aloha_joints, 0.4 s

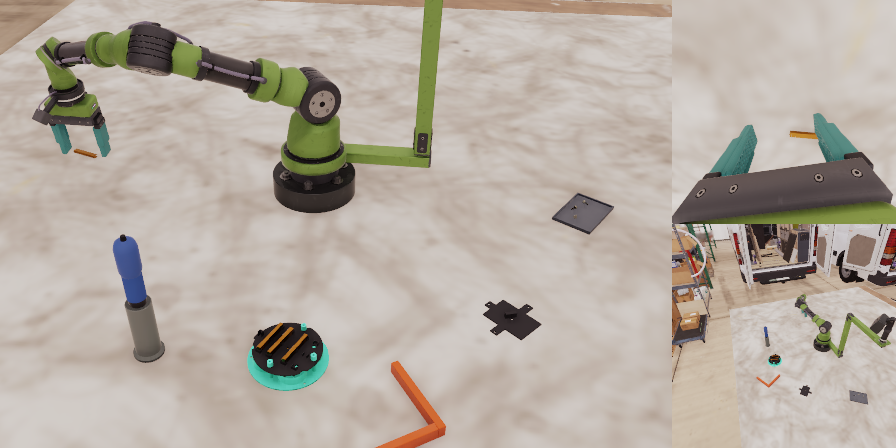R joints 56 63 -63 80 28 82 36, -30 -506 48, -10 1 -99, -1 -100 -1, 80. Camera 1184 208 787, -80 -11 -59, -13 99 0
[0.970, 1.094, -1.108, 1.398, 0.491, 1.428, 0.621, 0.85]

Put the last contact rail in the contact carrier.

[1.115, 1.262, -1.202, 1.144, 0.544, 1.623, 0.833, 0.85]
